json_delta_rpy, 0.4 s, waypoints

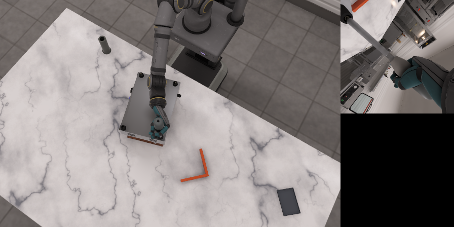R 710 178 1073, 100 0 -7, 1 100 6, 0, tips 12 38 100, 19 38 102, 3 26 95. Base. Camera 879 361 2072, -27 -17 -95, -54 84 0

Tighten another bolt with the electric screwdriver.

{"arm": {"position": {"x": -0.5, "y": -0.6, "z": -2.8}, "rotation": {"roll": 0.0, "pitch": 0.2, "yaw": 0.0}, "thumb": {"thumb_x": 4.9, "thumb_y": 12.9, "thumb_z": -4.9}, "index": {"index_x": -5.4, "index_y": -17.4, "index_z": -11.3}, "middle": {"middle_x": -0.7, "middle_y": -4.3, "middle_z": -3.6}}, "base": {"forward": 0.1, "left": 0.1, "turn_left": 0.0}}
